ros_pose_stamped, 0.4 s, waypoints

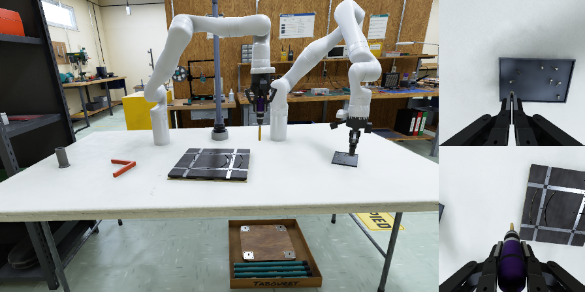R 356 185 242, 1 0 -100, -2 -100 0, 31. L 427 555 62, 0 -1 -100, -89 46 0, 2. Camera 1373 41 430, -94 -3 -33, -2 100 -4
right_pose: {position: {x: 0.3560, y: 0.1853, z: 0.2424}, orientation: {x: 1.000, y: -0.008, z: 0.004, w: 0.001}}
right_gripper: {position: 0.0309}
left_pose: {position: {x: 0.4269, y: 0.5549, z: 0.0619}, orientation: {x: 0.518, y: -0.855, z: 0.004, w: 0.002}}
left_gripper: {position: 0.0016}

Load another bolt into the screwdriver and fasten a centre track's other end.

right_pose: {position: {x: 0.3560, y: 0.1848, z: 0.2439}, orientation: {x: 1.000, y: -0.001, z: 0.002, w: 0.002}}
right_gripper: {position: 0.0220}
left_pose: {position: {x: 0.4086, y: 0.4749, z: 0.0889}, orientation: {x: 0.558, y: -0.815, z: 0.128, w: 0.087}}
left_gripper: {position: 0.0004}
